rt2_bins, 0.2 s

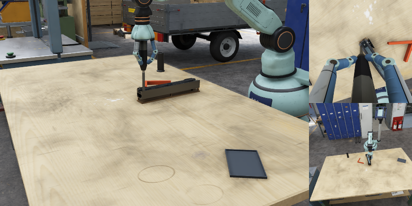R 599 -99 183, 0 1 -100, -87 -50 -1, 23, tips 0 -17 145, 21 9 146, -16 10 145. Base. Camera 1169 1116 489, -43 -84 -34, -89 46 -1

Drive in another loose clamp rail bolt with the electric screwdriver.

0 127 128 133 128 128 128 240 128 128 128 128 128 128 128 128 128 128 128 128
